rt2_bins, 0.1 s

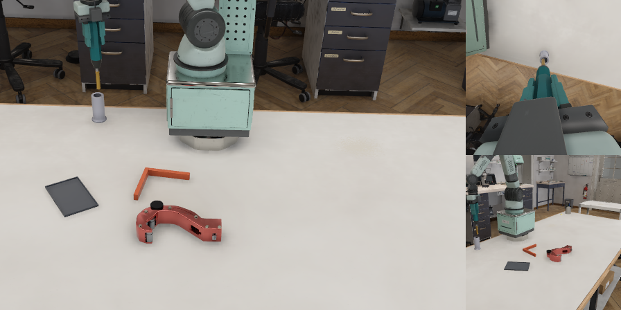R -71 -352 282, 1 1 -100, 44 -90 -1, 32. Camera 1730 -39 1091, -83 6 -56, 4 100 5

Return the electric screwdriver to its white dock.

0 127 128 125 128 128 128 255
